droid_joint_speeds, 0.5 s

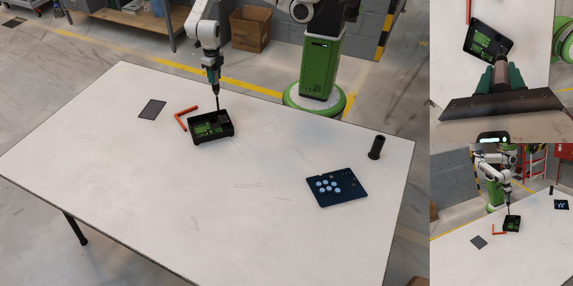R joints 95 106 -104 108 -78 73 106, 644 -280 1033, 0 0 -100, -99 11 0, 33. Torso joints 455. Base. Camera 1657 374 1897, -57 -39 -73, -48 87 -9

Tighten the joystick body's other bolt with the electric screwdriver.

[-0.02, -0.07, -0.08, 0.00, -0.09, -0.06, 0.03, 1.00, 0.000, 0.000, 0.000, 0.000]
